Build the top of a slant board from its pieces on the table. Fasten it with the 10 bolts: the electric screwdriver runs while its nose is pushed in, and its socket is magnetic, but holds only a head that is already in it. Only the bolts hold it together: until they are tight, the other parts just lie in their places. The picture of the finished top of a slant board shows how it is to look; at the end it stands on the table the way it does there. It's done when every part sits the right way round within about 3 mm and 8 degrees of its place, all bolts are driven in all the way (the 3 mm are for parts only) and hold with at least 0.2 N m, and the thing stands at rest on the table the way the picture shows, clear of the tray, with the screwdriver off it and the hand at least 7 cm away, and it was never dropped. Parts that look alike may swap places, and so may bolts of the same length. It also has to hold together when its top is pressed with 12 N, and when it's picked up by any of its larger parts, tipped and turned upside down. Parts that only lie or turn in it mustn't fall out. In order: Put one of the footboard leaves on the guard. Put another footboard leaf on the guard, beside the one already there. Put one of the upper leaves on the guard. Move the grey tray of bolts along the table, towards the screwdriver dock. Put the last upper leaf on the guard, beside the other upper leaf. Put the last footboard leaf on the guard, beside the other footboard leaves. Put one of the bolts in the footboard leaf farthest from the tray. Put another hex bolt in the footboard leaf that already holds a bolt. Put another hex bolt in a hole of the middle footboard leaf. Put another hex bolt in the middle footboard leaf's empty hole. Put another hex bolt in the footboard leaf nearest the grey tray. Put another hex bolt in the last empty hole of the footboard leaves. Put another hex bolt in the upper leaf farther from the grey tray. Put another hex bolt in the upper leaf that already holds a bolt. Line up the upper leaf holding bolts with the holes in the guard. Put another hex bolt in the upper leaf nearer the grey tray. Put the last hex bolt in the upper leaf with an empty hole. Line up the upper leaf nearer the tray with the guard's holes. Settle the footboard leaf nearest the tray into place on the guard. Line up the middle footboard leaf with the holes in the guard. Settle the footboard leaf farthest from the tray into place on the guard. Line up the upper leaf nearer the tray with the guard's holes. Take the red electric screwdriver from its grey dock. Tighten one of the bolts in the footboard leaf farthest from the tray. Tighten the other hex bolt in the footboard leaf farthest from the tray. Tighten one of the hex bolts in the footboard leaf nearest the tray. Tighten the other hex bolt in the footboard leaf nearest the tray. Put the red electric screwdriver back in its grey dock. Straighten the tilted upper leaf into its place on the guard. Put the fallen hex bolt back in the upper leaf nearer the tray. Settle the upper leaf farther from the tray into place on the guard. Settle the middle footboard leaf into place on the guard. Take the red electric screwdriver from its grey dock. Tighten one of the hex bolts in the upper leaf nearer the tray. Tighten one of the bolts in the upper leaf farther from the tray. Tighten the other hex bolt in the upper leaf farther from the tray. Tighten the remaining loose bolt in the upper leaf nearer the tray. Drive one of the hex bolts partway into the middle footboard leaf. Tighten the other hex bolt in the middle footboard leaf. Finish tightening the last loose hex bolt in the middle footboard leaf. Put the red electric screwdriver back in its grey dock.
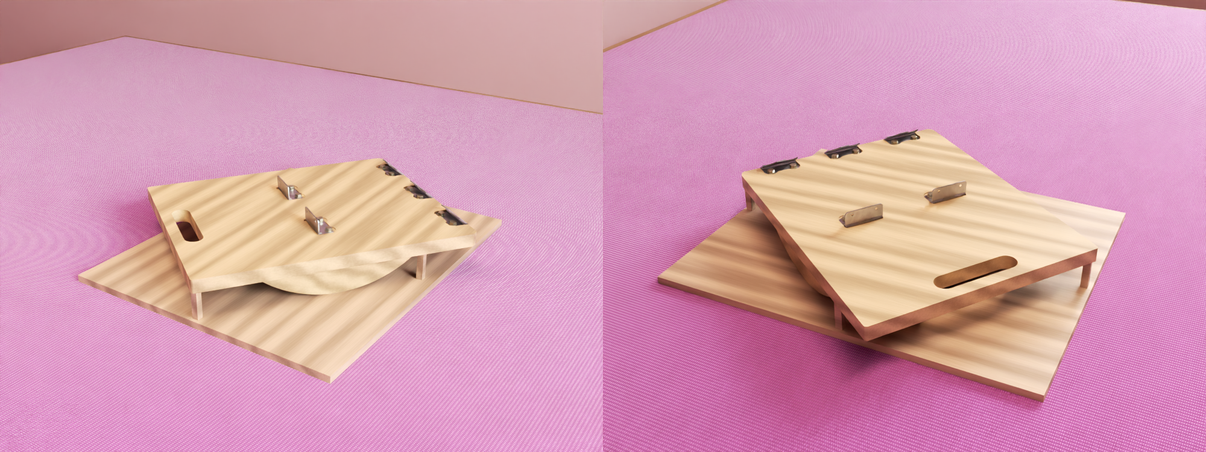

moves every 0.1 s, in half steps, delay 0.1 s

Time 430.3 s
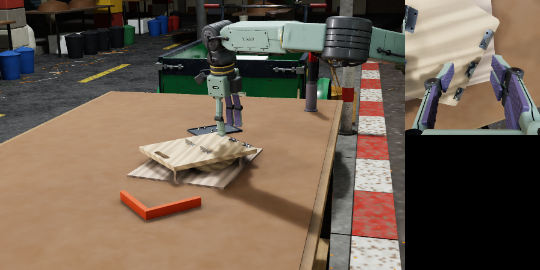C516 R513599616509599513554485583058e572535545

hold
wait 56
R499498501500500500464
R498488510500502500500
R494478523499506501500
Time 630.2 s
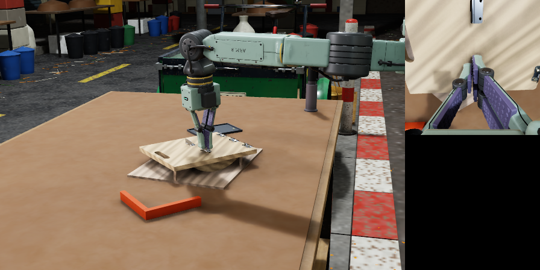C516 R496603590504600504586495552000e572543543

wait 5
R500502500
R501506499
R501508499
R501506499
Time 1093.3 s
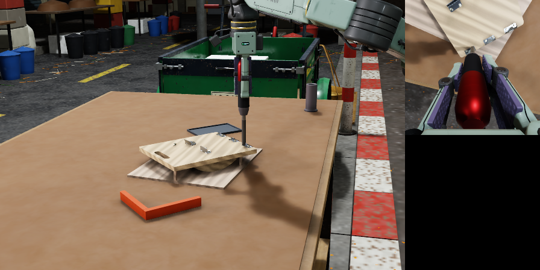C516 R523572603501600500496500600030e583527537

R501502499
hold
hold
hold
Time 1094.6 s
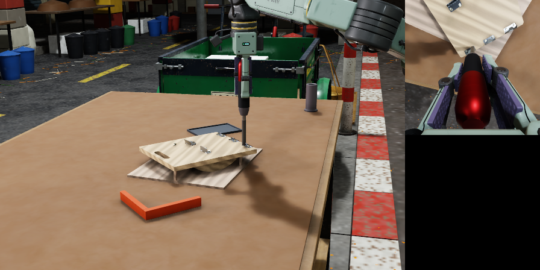C516 R523572603500600501496499600030e583527537

R497502497
hold
hold
hold
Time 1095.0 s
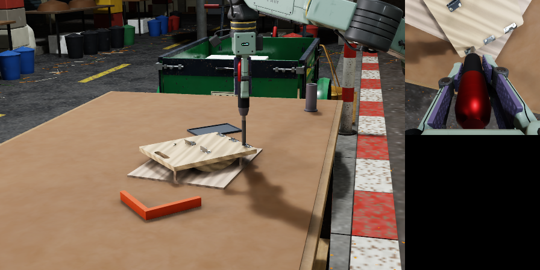C516 R522572603501600501496499600030e583527537

hold
hold
hold
hold
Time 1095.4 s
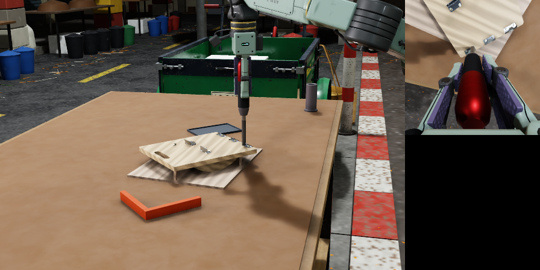C516 R522572603501600501496499600030e583527537

hold
hold
hold
hold
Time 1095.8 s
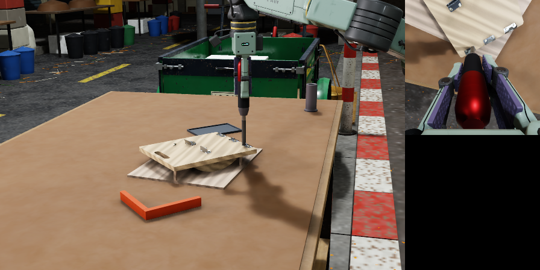C516 R522572603501600501496499600030e583527537

hold
hold
hold
hold
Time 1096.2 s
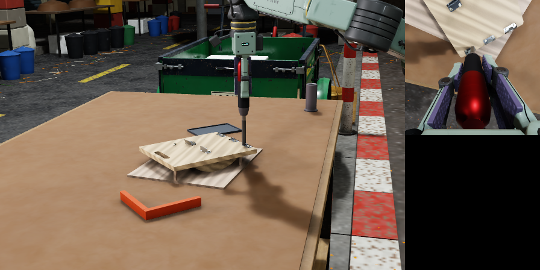C516 R522572603501600501496499600030e583527537

hold
hold
hold
hold
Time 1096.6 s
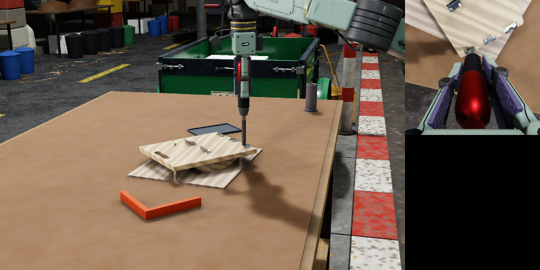C516 R522572603501600501496499600030e583527537

hold
hold
hold
hold
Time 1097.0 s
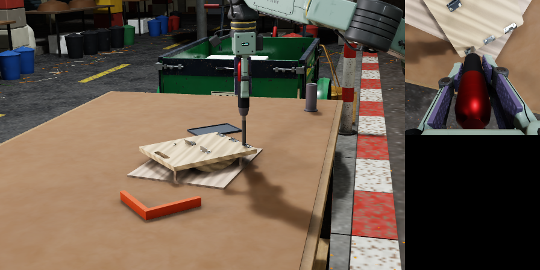C516 R522572603501600501496499600030e583527537

hold
hold
hold
hold
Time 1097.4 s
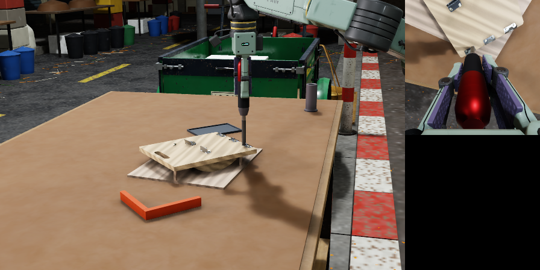C516 R522572603501600501496499600030e583527537

hold
hold
hold
hold
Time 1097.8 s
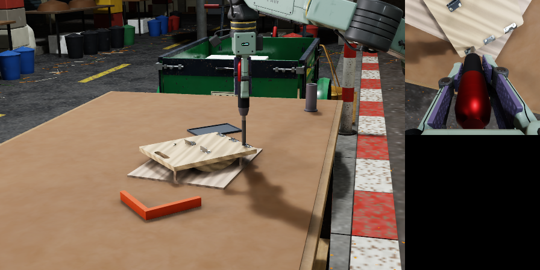C516 R522572603501600501496499600030e583527537

hold
hold
hold
hold
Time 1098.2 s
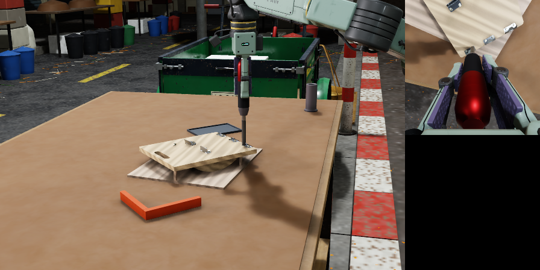C516 R522572603501600501496499600030e583527537

hold
hold
hold
hold
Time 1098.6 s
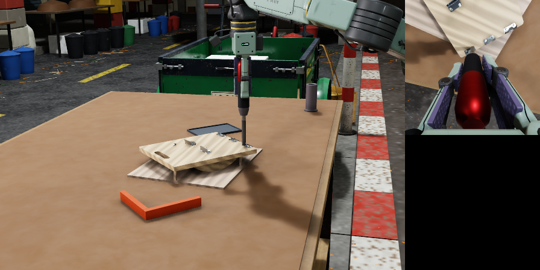C516 R522572603501600501496499600030e583527537

hold
hold
hold
hold
